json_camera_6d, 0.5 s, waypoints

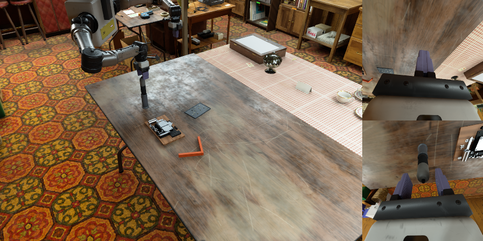R -232 -277 1743, 3 79 61, 56 49 -66, 54. L -40 -627 2102, 2 79 62, 71 -45 54, 0. Base. Camera 1083, -2 -79 -62
{"right": {"position": [-0.232, -0.277, 1.743], "rotation": [0.827, -0.362, 0.429, 0.561, 0.494, -0.664], "gripper": 0.054}, "left": {"position": [-0.040, -0.627, 2.102], "rotation": [-0.700, -0.428, 0.572, 0.714, -0.445, 0.541], "gripper": 0.000}, "base": [0.000, 0.000, 0.000]}

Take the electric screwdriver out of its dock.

{"right": {"position": [-0.231, -0.234, 1.776], "rotation": [0.827, -0.362, 0.429, 0.561, 0.494, -0.665], "gripper": 0.054}, "left": {"position": [-0.040, -0.627, 2.102], "rotation": [-0.700, -0.427, 0.573, 0.714, -0.444, 0.541], "gripper": 0.000}, "base": [0.000, 0.000, 0.000]}
